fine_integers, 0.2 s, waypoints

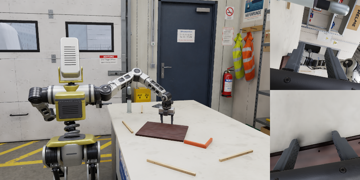R 44 -678 775, 15 -11 -98, -54 -84 1, 64. L 338 -284 898, 0 -100 1, 1 1 100, 40. Base. Camera -1434 -119 1301, 96 -20 -17, -21 -98 0
4370,-67767,77514,29473,-8585,2688,6431,33845,-28374,89838,15658,50,-54,4000,0,0,0

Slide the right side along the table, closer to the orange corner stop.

3402,-66916,77416,29521,-8718,2582,6415,33837,-28374,89848,15660,49,-51,4000,3,-2,0
